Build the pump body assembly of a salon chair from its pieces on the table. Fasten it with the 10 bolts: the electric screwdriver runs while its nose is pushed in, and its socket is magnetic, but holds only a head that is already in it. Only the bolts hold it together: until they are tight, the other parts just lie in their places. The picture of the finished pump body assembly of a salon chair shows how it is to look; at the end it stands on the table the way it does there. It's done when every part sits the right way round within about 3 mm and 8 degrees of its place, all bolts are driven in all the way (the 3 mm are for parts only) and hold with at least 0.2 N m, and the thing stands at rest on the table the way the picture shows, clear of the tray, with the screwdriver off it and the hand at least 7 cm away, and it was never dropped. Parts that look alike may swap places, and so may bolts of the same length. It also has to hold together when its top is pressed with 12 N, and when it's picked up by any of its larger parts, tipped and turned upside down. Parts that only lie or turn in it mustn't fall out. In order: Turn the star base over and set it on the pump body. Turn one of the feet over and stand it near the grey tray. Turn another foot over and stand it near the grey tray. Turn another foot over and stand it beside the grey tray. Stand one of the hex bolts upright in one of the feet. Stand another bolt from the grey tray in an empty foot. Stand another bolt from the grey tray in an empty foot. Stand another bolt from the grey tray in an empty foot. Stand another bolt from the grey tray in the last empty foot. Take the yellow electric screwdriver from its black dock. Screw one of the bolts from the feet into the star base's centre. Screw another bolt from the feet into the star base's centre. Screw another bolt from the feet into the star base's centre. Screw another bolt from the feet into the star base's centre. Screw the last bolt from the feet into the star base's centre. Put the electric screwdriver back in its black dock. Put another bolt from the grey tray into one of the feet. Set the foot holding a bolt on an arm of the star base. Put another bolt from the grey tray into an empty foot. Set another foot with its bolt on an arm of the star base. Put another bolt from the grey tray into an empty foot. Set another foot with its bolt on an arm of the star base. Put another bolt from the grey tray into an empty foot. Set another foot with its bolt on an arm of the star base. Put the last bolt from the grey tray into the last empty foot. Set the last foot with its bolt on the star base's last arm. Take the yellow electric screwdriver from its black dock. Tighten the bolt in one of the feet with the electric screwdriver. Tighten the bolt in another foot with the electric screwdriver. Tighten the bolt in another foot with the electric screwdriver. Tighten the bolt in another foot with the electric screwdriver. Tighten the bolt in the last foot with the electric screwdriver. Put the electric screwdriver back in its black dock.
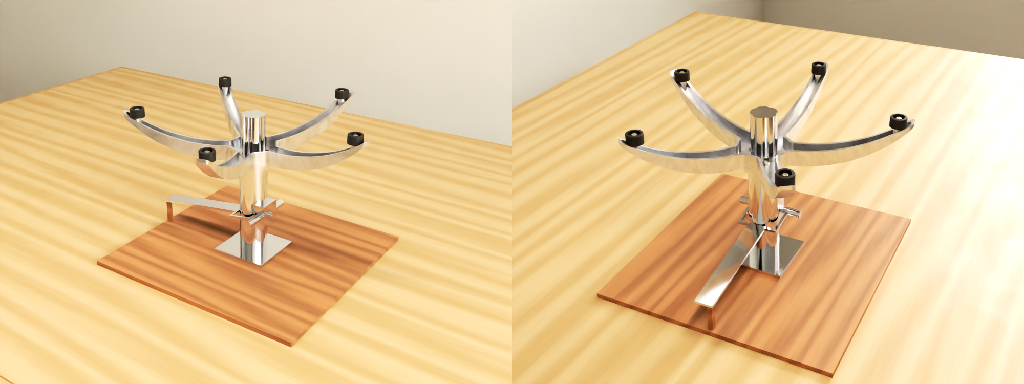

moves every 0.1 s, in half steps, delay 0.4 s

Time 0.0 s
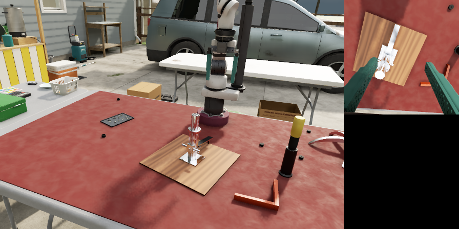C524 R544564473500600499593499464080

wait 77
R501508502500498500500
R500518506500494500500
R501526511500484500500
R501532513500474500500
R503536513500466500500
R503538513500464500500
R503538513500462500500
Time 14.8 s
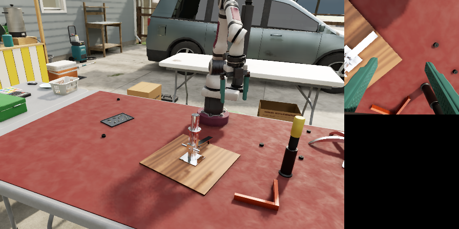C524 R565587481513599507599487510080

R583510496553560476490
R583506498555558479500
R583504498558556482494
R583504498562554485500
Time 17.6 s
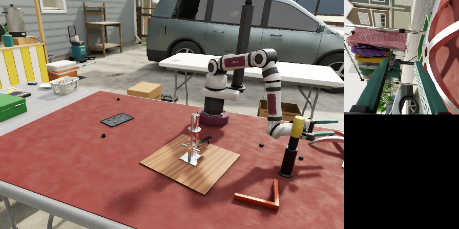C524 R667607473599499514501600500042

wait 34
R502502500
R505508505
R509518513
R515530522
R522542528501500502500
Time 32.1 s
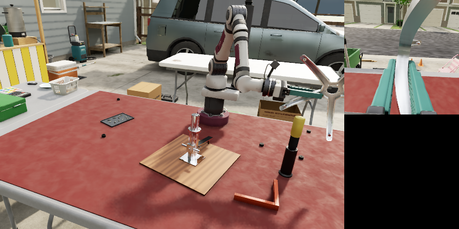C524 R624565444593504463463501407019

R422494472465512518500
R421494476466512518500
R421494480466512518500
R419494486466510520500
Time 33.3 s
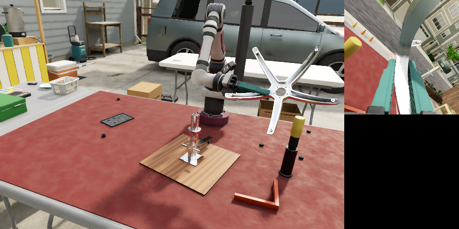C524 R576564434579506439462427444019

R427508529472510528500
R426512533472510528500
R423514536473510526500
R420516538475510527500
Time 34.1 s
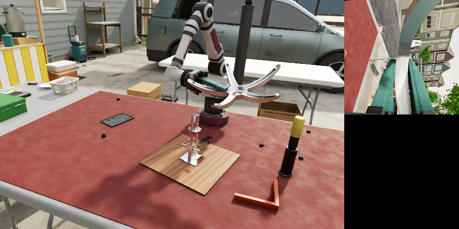C524 R546567444568507427489403480019

R435534535494504509500
R450536527
R467540516498502501500
R480538507
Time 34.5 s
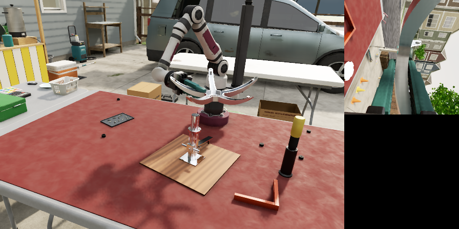C524 R529572453563508422505400493019

R491530504
R498520501
hold
hold
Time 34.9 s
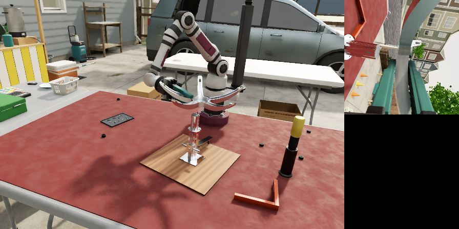C524 R518580459561509421509400496019

hold
hold
hold
hold
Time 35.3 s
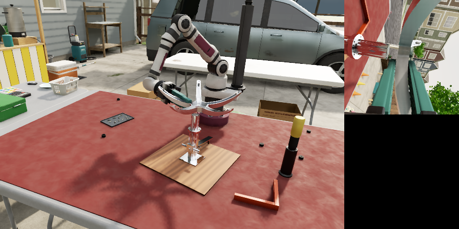C524 R517585459560509421509400496019

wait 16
R499500498500498498500
R495502495504498499500
R494506492508500502500
R493508488513500505500
R491510487517498504500
R492512490512498503500
R493512494504500501500
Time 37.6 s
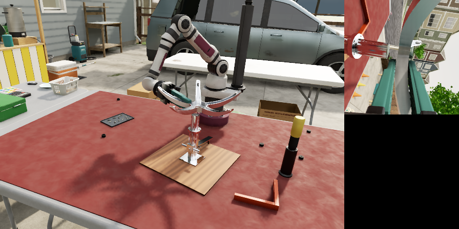C524 R517585459561509421509400496019

R497510497
R498508500
R500506500
R500506500
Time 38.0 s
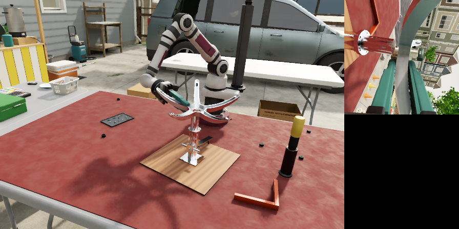C524 R515587457562520424513402485019

R500504502
R499502504
R501500504
R499500504
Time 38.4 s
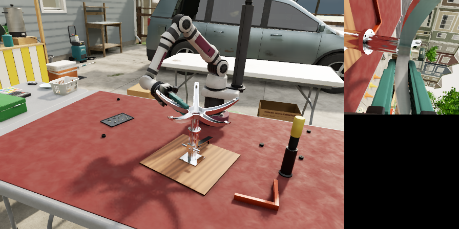C524 R515589456561520424513402485019

R499500506498500500500
R497502503496500499500
R498502501495500497500
R500502502493500496500
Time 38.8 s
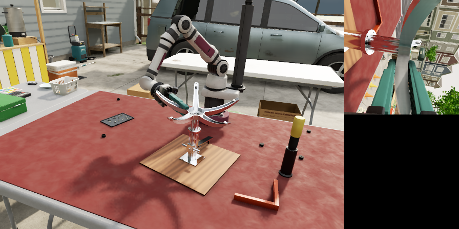C524 R515590457561520423513402485019

R500502502492500498500
R501502502490500498500
R501502502491500496500
R500504500491500496500
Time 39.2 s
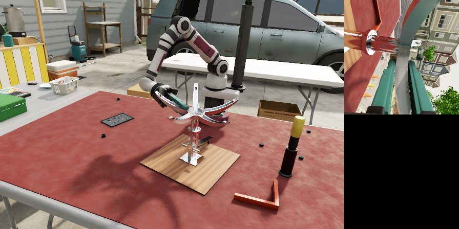C524 R514590457562517423512402487019

R500504500493498496500
R500502498494498499500
R500500498496500499500
hold
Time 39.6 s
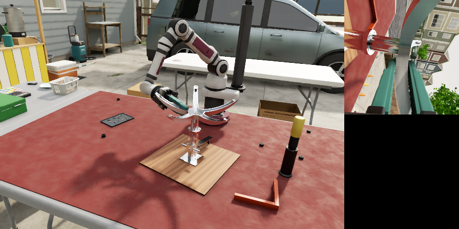C524 R514591457561511422510401494019

hold
hold
hold
hold
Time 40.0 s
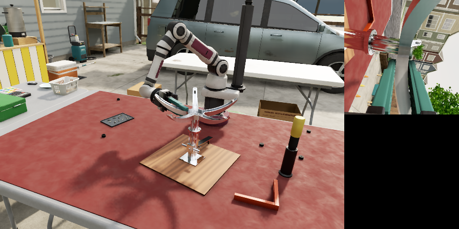C524 R514592457562507422509400498019

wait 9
R500504500
R500510500
R500518500
R500524500
R500528500
R500528500
R500528500
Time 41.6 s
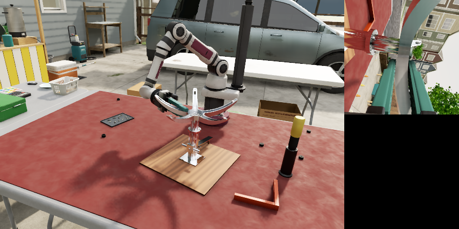C524 R514593457562507422509400498019

R500526500
R500522500
R500518500
R500512500
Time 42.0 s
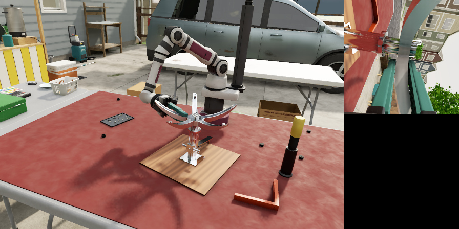C524 R514597457562507422509400498019

R500510500
R500506500
hold
R500502500
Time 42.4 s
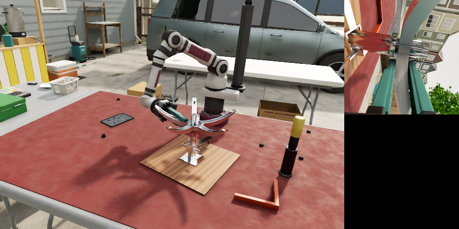C524 R514603457562507422509400498019

hold
hold
hold
hold
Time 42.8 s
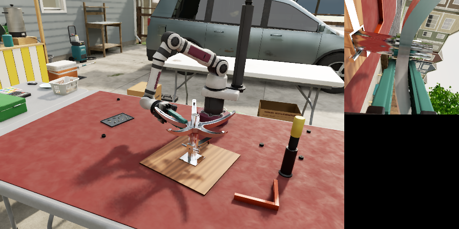C524 R514604457562507422508400498019

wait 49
R500504500500500502523
hold
hold
R500502500502500500500
hold
hold
hold
R497500503
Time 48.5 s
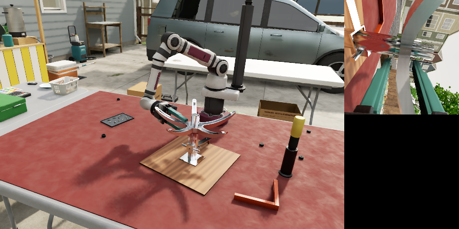C524 R514605457562507422509400498042

R494500509
R487498517
R481496526
R474496530
R474498530
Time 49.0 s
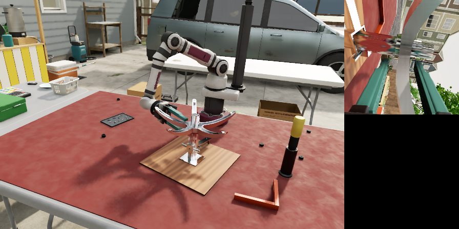C524 R514605458562507422509400498042

R476498529
R479496526
R487490517
R494480509500500500487
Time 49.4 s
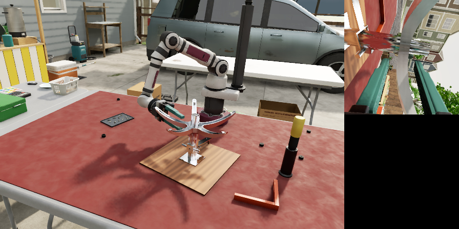C524 R511604462562507422509400498042

R498470510
R498464516501502496500
R501468529504504493500
R508476541506504491500
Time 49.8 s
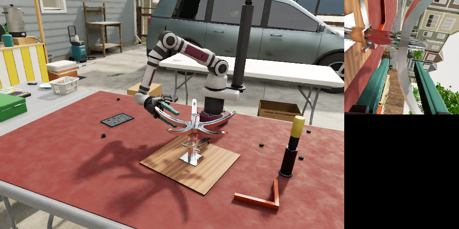C524 R506603468562507422509400498042

R520480551511504488500
R532478552514504487500
R545470540515502491500
R555460526517498496500
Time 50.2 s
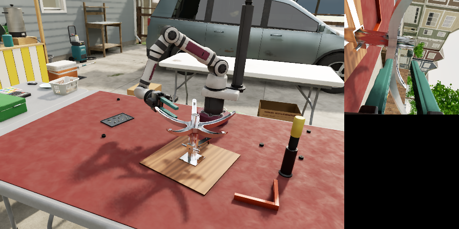C524 R506597471560507421507400496029

R569452505520492501500
R581446490522488503500
R594452478521484505500
R601464474521480505500
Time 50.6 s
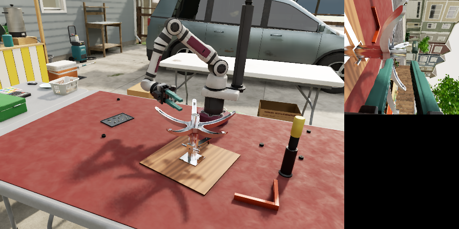C524 R512592481558510419499401487029

R610480474522476503500
R615494479522474502500
R615508486523472498500
R614518492524472494500
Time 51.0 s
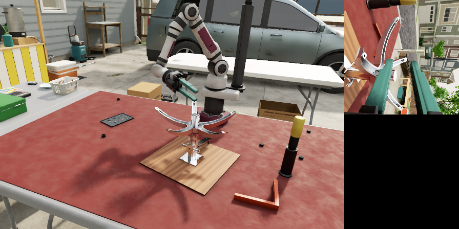C524 R528582480562524425503404472029

R614526500527472492500
R612532506529474491500
R609538511531476491500
R603542516533480490500
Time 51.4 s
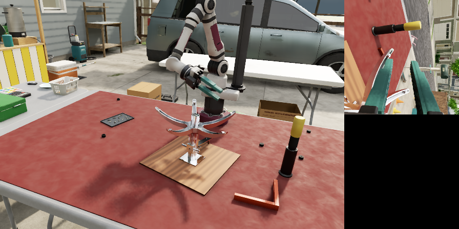C524 R548580476571535439510409459029

R598542521536482488500
R593544525536486488500
R585544530535490490500
R579546530537494491500
